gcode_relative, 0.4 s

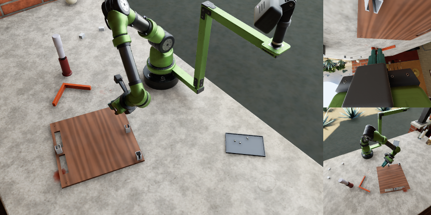R 312 92 94, 14 -72 -68, 98 21 -2, 6. Camera 659 857 970, -41 -54 -74, -79 61 0

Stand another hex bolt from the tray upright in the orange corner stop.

G91 G1 X32.2 Y-88.5 Z-2.9 A-8.5 B-2.0 C-1.3 S3.9
